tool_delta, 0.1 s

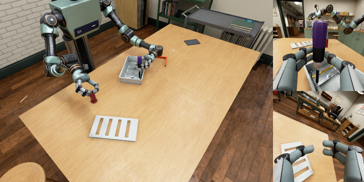R -222 572 530, 60 36 -71, -53 -49 -69, 20, tips 0 -19 129, 12 18 131, -12 18 131. L 22 730 975, -67 5 -74, -74 1 67, 24, tips 0 21 145, 12 -20 146, -12 -20 146. Base. Camera 877, -1 72 69, 100 1 0

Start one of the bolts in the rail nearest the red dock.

R500500500500500500500t500501500i500500500m500500500 L498500499500500500485t500477490i500519492m500518493 B500500500
